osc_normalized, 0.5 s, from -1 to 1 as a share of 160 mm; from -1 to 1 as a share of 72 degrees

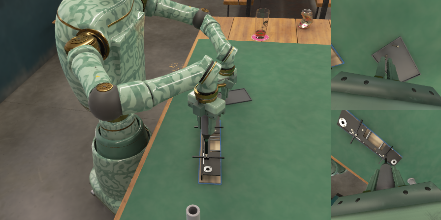R 485 -288 185, 0 0 -100, 86 -50 0, 33. L 500 103 30, 0 -1 -100, 37 93 -1, 7. Base. Camera 616 -1026 856, -26 74 -62, 96 27 -9

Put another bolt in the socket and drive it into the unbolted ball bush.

[0.006, -0.003, -0.044, 0.000, 0.000, 0.000, 0.98, 0.000, 0.000, 0.000, 0.000, 0.000, 0.000, 0.84, 0.000, 0.000, 0.000]
